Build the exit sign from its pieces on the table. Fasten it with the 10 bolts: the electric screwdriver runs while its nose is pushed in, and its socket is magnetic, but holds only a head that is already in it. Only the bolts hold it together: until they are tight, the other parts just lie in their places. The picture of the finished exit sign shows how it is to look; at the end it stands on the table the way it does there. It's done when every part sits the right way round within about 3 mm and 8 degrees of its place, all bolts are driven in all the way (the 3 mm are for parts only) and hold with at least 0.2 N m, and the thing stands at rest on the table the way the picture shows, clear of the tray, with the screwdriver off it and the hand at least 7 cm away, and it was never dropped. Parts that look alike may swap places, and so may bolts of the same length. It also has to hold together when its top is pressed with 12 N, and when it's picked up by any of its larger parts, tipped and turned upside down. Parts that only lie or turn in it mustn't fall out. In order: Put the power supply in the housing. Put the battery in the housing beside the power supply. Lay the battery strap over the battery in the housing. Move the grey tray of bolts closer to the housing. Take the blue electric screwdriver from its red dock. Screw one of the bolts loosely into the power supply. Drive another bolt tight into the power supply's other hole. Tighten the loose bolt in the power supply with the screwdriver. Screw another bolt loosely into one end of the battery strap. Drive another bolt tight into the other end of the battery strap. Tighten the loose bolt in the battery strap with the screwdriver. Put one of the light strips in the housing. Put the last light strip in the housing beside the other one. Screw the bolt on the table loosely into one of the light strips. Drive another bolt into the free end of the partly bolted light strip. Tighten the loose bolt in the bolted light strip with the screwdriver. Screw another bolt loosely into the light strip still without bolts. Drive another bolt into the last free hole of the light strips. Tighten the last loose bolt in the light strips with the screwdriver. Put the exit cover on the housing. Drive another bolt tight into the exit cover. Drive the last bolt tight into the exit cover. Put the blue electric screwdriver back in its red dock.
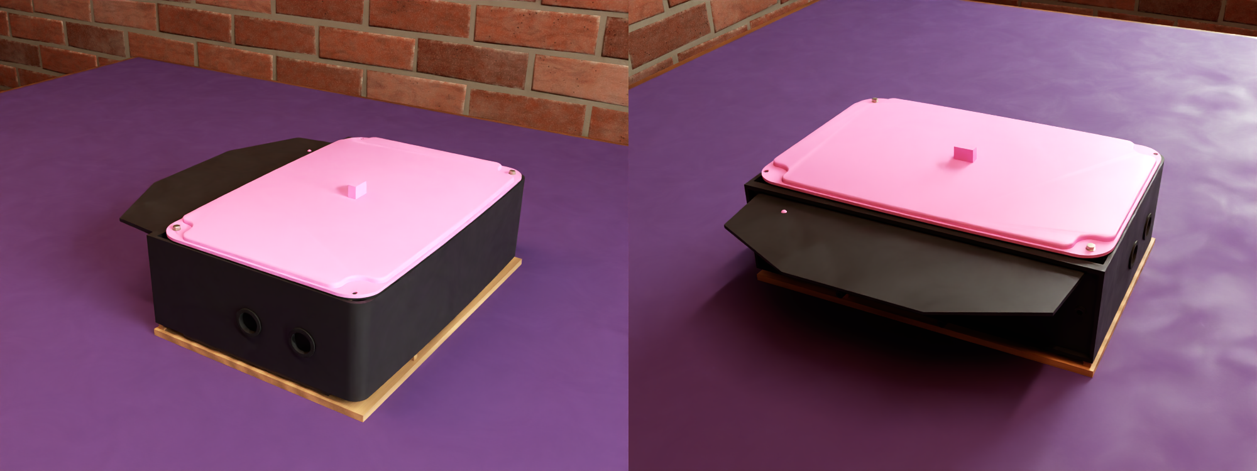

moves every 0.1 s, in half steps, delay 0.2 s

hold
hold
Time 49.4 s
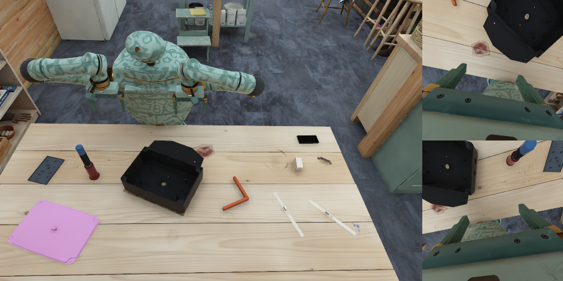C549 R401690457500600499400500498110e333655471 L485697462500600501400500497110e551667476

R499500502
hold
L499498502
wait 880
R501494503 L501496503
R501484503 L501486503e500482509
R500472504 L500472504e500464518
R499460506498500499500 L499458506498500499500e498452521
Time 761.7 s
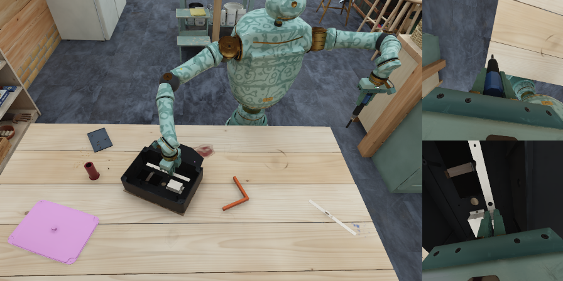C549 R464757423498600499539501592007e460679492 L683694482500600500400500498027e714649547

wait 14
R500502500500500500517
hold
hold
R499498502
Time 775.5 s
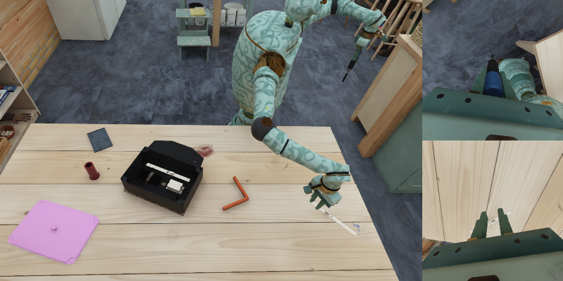C549 R627735378499600498449501586024e562671415 L708695590500600500443500418027e677649651

B502496544
B502498532
B501499517
hold
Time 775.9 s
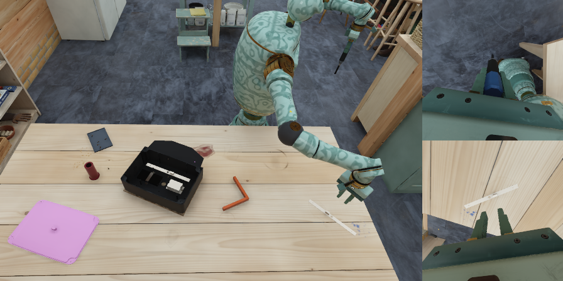C549 R649735384499600498439501579024e582671413 L703694604500600500453500412027e663649662

hold
hold
hold
hold
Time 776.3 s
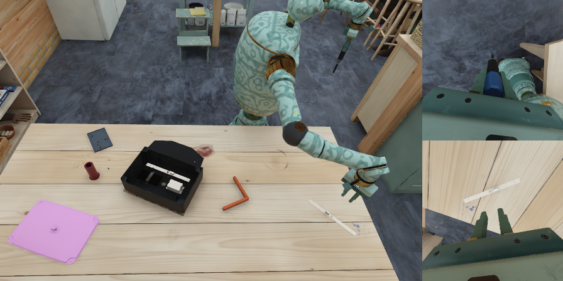C549 R649735384500600498439501579024e583671413 L703694604500600500454500411027e662649663

hold
hold
hold
hold
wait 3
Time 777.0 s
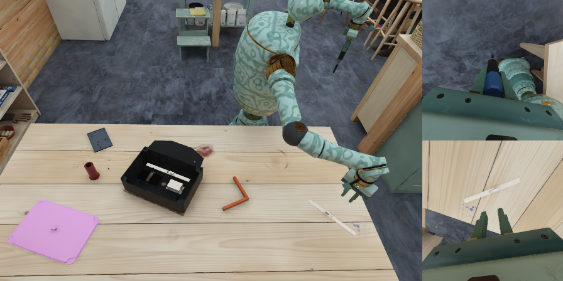C549 R649735384500600498439501579024e583671413 L703695604500600500453500411027e662649663

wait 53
R498500499500498500500
R496506498500484500500
R494514499500464500500
R491520500500446500500
R488522501500434500500
R488526501500428500500
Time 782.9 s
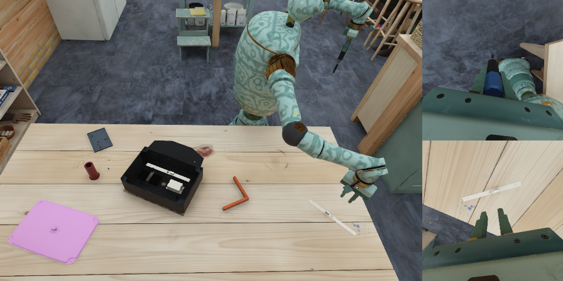C549 R648737384500600498425501566024e582672413 L703695604500600500453500411027e662649663

R488526501500428500500
R489526499500428500500
R487528498499426502500
R487528498499426502500
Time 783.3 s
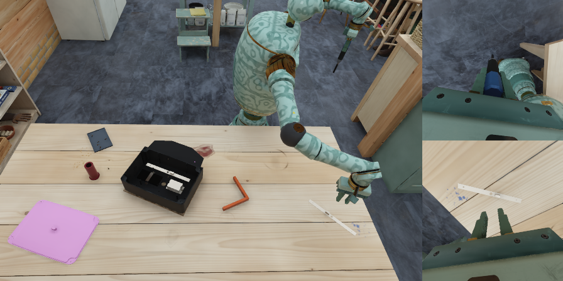C549 R646743384500600498402501518024e581673413 L703695604500600500453500411027e662649663

R487528498500428500500
R487528498500428500500
R487528498500428500500
R491522500502440501500
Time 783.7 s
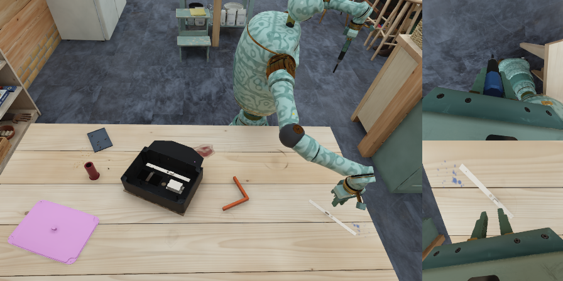C549 R642750384500600498410500456024e580675413 L703694604500600500453500411027e662649663

R493516501501458503500
R496508500499478502500
R498502499498492499500
hold
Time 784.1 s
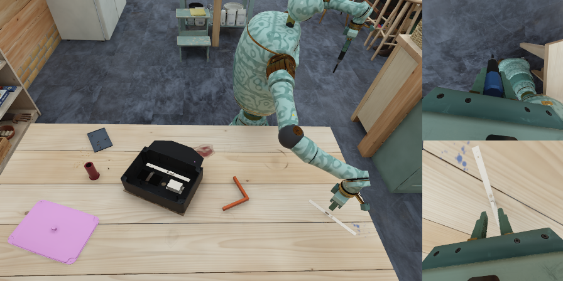C549 R641754384500600499429499430024e580676414 L703695604500600500453500411027e662649663

R498498499500500500500
hold
R499500502
hold
hold
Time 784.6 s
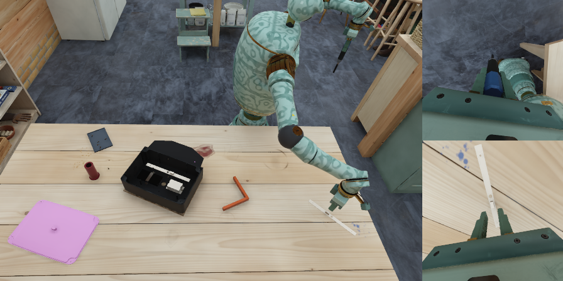C549 R641754384500600499430499428024e580676414 L703695604500600500453500411027e662649663

hold
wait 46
R500510500
R498528499
R498540499497500501500
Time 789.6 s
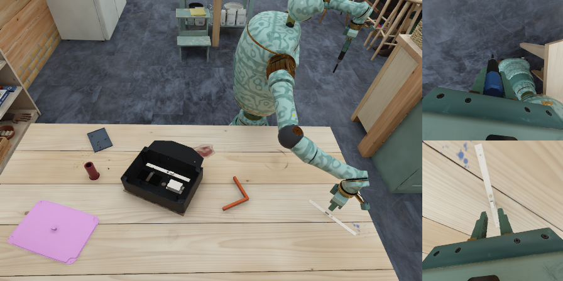C549 R641755384500600499430499429024e580677414 L703694604500600500453500411027e662649663

R499544497
R500544500
R500536500
R498526499
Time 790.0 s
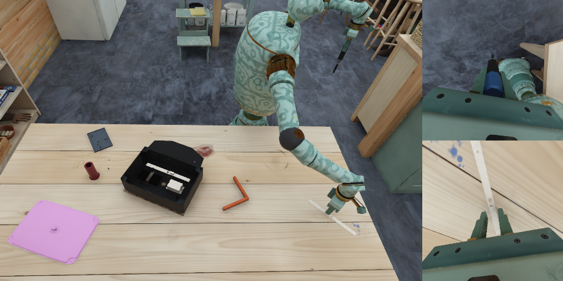C549 R641766383499600498430498429024e583682415 L703695604500600500453500411027e662649663

R500520500
R500510500
hold
R497500501
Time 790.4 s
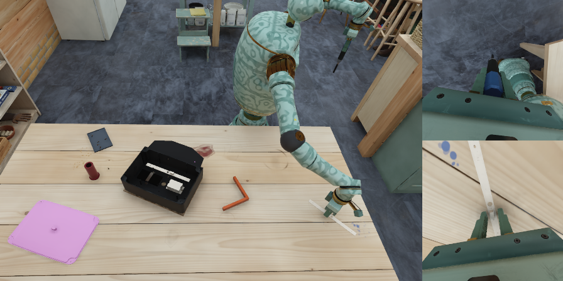C549 R641769383499600498430498429024e585685416 L703694604500600500453500411027e662649663

R498500499500500500476
hold
hold
hold
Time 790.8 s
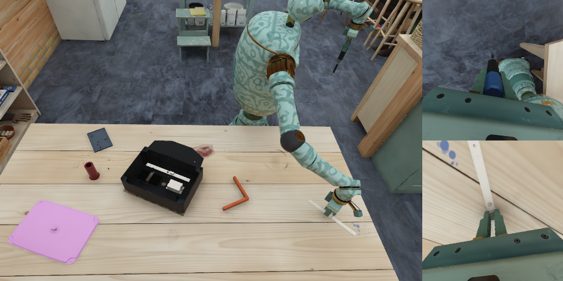C549 R641769383499600497430498429007e585685416 L703694604500600500453500411027e662649663

hold
hold
hold
hold
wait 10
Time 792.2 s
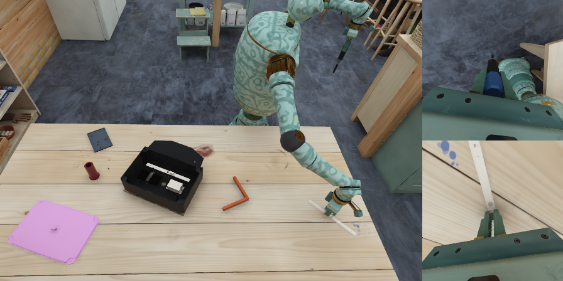C549 R641769383499600497430498429007e585685416 L703695604500600500453500411027e662649663

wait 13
R499496502
R499484502
R500468500
R500446500
R499428502
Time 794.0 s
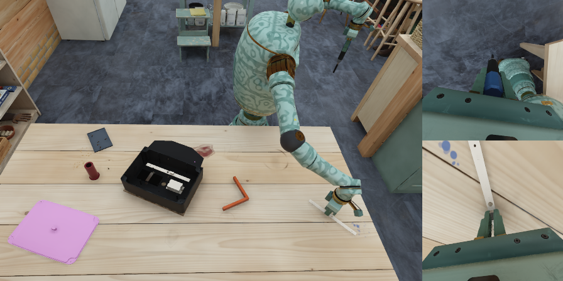C549 R641766383499600497430498429007e583683415 L703695604500600500453500411027e662649663

R498416499
R496414498
R495412497
R495418497
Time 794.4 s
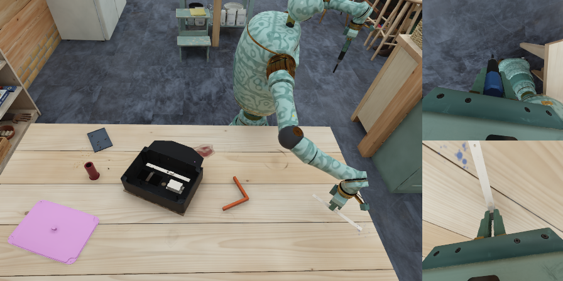C549 R641751383500600497430498429007e579674413 L703694604500600500453500411027e662649663

R498432499
R500454500
R502478501
hold
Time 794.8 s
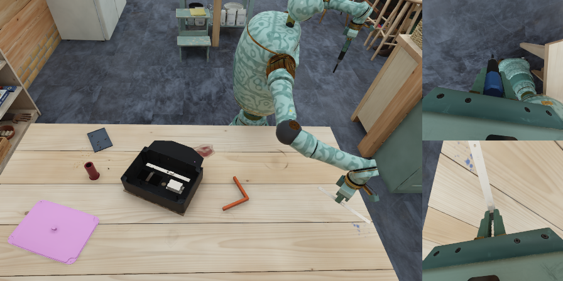C549 R640735383500600497430498429007e576669412 L703694604500600500453500411027e662649663

R500498500
hold
hold
hold
hold
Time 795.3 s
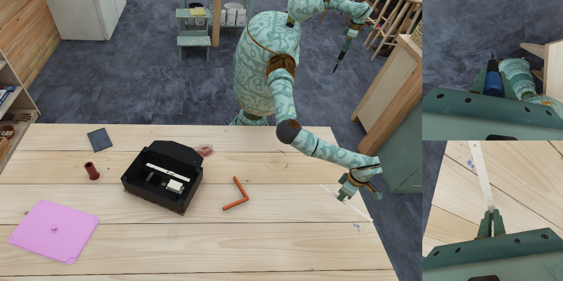C549 R640734383499600497430498429007e576669412 L703694604500600500453500411027e662649663

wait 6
B498499498
B490496490
B478492479
B468488469
B459485461
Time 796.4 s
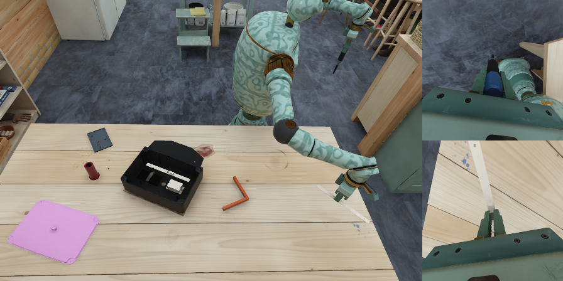C549 R631734381499600497428497431007e567669412 L701695600499600500451500413027e661649659

B454483456
B453483454
B454483456
B459485461
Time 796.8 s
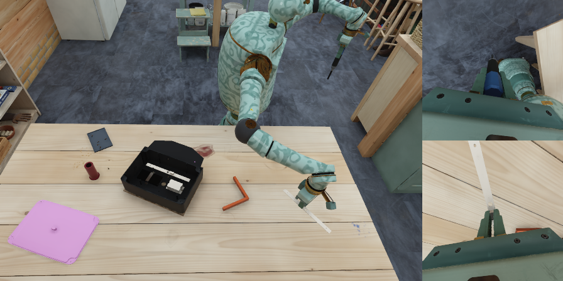C549 R587734373499600498419498441007e528669412 L684694581500600500440500420027e653649645

B467488469
R502500501499500502500 B478491479
R504500502 B490495490
B494496493
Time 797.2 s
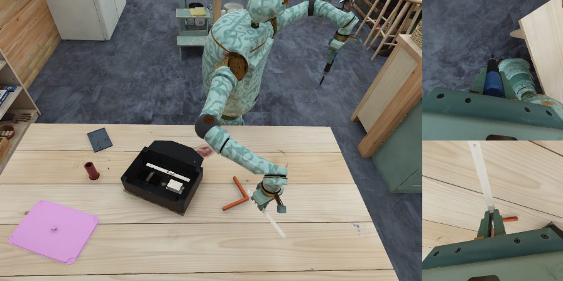C549 R552734371499600497414498449007e500668416 L670694569500600500432501426027e646649636

B489492488
B482486479
B475481471
B469477465
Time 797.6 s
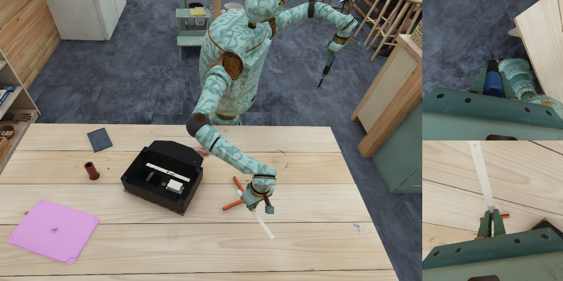C549 R537734369498600497412497453007e488669417 L664695561500600500429500430027e643649631

B465475462
B464474460
B464474460
B467476463
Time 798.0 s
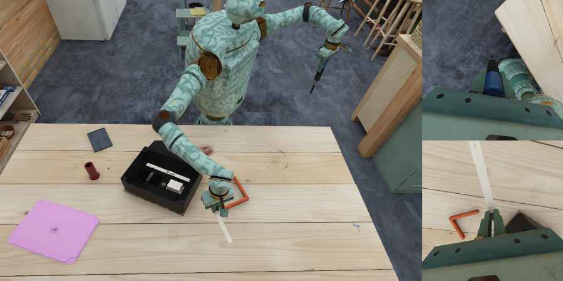C549 R496734368498600498407497464007e455669421 L645694543500600500421500439027e634649616

B472479468
B478484475
B486489484
B494495493
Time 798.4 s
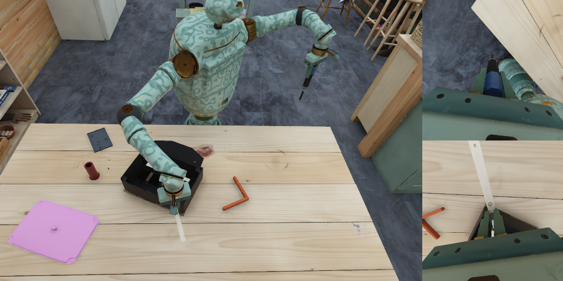C549 R466734371498600498404498473007e427669428 L630694532500600500416501446027e624649604

B496495494
B492490489
B486483481
B481477473
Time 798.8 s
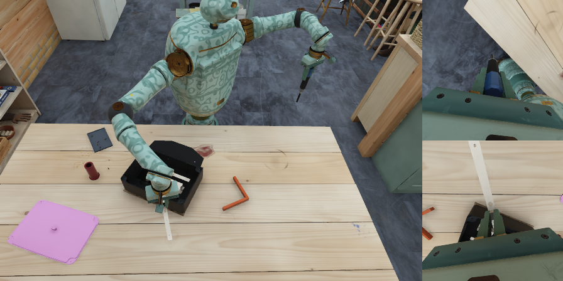C549 R460734371497600498403497475007e419669429 L628695529500600500415500448027e621649600

B478472467
B475469464
B473468462
B473468462
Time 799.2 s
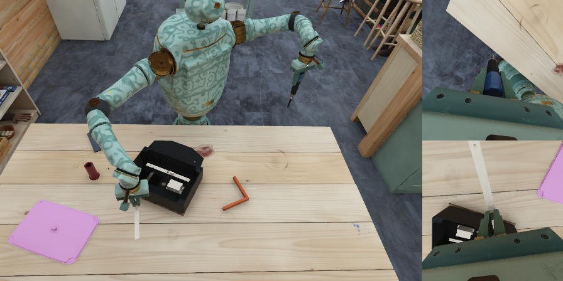C549 R422734374497600498401497486007e392669435 L606695512500600500409500458027e610649586

B474469463
B477473467
R502498501 B482477473
B487483481
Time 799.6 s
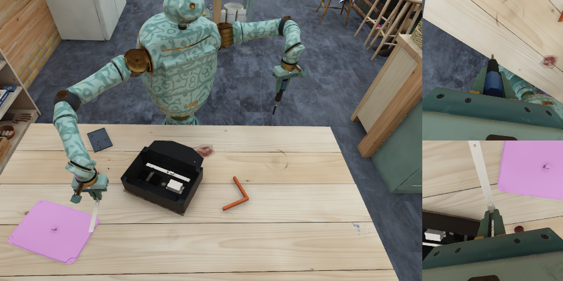C549 R390734380498600499400498495007e363669446 L586694500500600500406501467027e596649571

B492491489
hold
hold
hold
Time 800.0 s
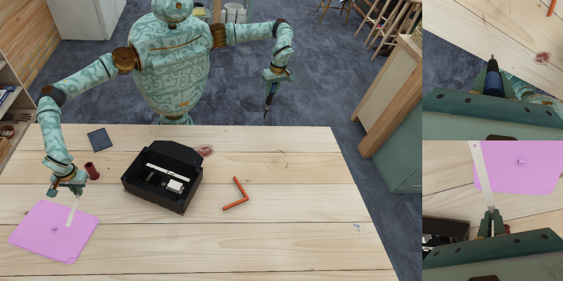C549 R378734384497600499400497499007e353669450 L579694496500600500405500470027e591649566

hold
hold
hold
hold
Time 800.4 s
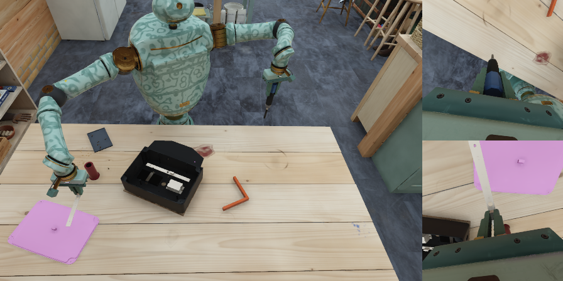C549 R378734384497600499400497499007e354669450 L579694496500600500405500470027e591649566

hold
hold
hold
hold
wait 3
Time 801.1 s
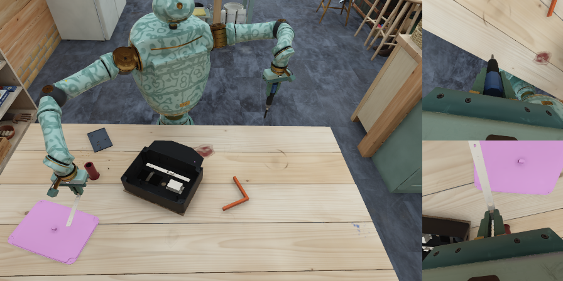C549 R378734384497600499400497499007e354669450 L579694496500600500405500470027e591649566

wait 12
R507500504500486500500
R522500506500464500500
R535502511500444500500
R544502515500428500500
R548504515500420500500
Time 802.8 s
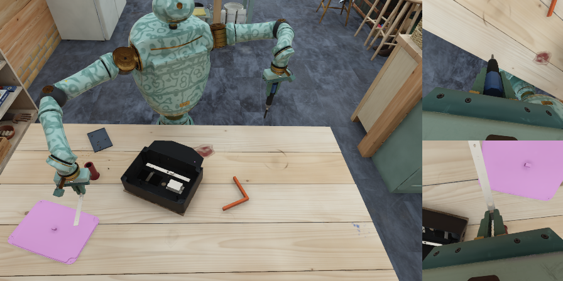C549 R384734385498600498406497467007e354669449 L579695496500600500405500470027e591649566

R549504513500420500500
R549504513500420500500
R549504513500420500500
R551504514498420499500
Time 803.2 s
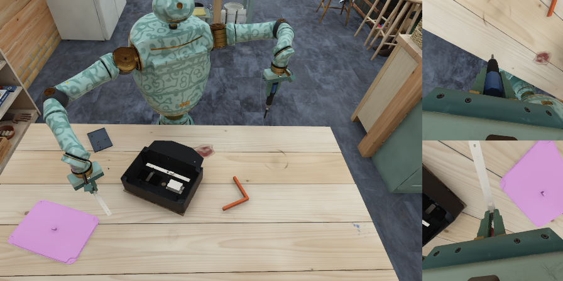C549 R393735387499600497436497423007e356672448 L579695496500600500405500470027e591649566

R552504517498418499500
R550504516500420500500
R551506514500420500500
R551506514499420502500
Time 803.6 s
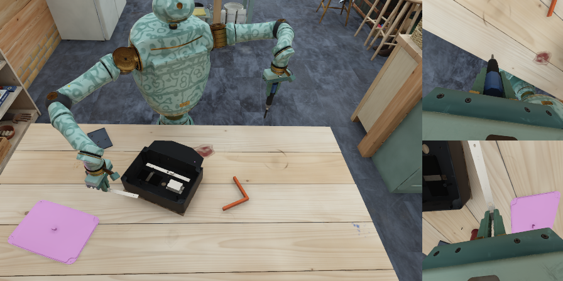C549 R406737390501600497500497400007e358675446 L579694496500600500405500470027e591649566

R551506514499420502500
R549504513500418500500
R549504513500418500500
R551504514500420500500
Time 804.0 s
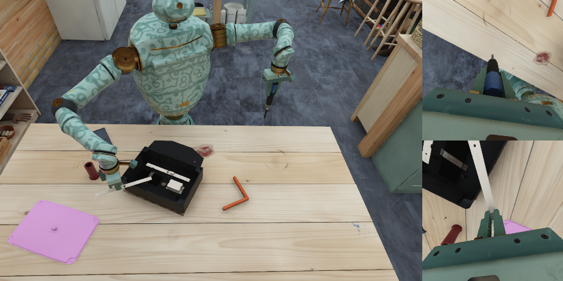C549 R417738393502600498559497419007e363680444 L579695496500600500405500470027e591649566

R552504512497420501500
R551504514497420501500
R549504513500420500500
R548504515500418500500
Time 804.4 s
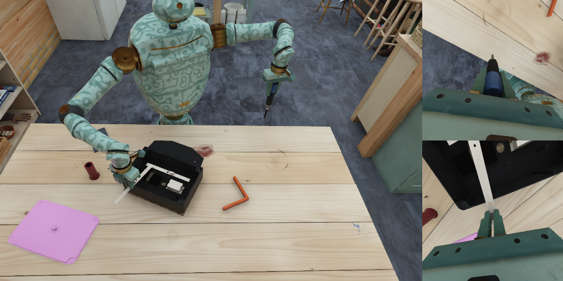C549 R429739395502600498595498468007e370686441 L579695496500600500405500470027e591649566

R548502517499418502500
R549502518499420502500
R550502516499420502500
R550504516499420502500
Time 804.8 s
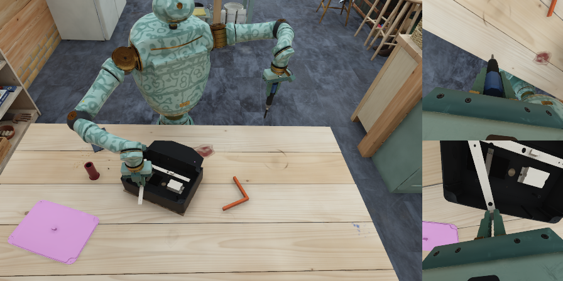C549 R439740398501600499598499522007e377690438 L579694496500600500405500470027e591649566

R548504515499420502500
R548506515500418500500
R548512515500420500500
R537524511499438502500
